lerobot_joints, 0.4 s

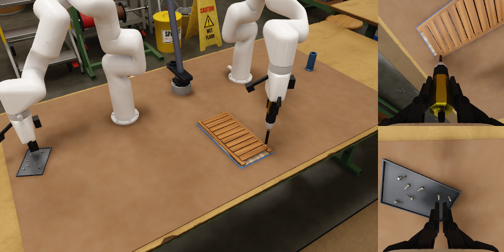R joints -31 11 -51 143 17 31 -6, 103 -728 47, 0 0 -100, -100 2 0, 6. L joints 8 20 24 94 -9 68 -86, 558 66 220, 0 1 -100, -87 49 0, 33. Camera 1214 -668 900, -67 39 -64, 51 86 -1
{"right_j1.pos": -30.6, "right_j2.pos": 11.3, "right_j3.pos": -51.4, "right_j4.pos": 143.0, "right_j5.pos": 17.5, "right_j6.pos": 31.2, "right_j7.pos": -5.5, "right_grip.pos": 7, "left_j1.pos": 7.5, "left_j2.pos": 20.2, "left_j3.pos": 24.3, "left_j4.pos": 94.0, "left_j5.pos": -9.3, "left_j6.pos": 68.2, "left_j7.pos": -85.6, "left_grip.pos": 37}

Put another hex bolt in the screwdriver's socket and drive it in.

{"right_j1.pos": -30.4, "right_j2.pos": 11.1, "right_j3.pos": -51.4, "right_j4.pos": 143.2, "right_j5.pos": 17.3, "right_j6.pos": 30.8, "right_j7.pos": -5.5, "right_grip.pos": 9, "left_j1.pos": 7.5, "left_j2.pos": 20.2, "left_j3.pos": 24.4, "left_j4.pos": 93.9, "left_j5.pos": -9.3, "left_j6.pos": 68.3, "left_j7.pos": -86.0, "left_grip.pos": 0}
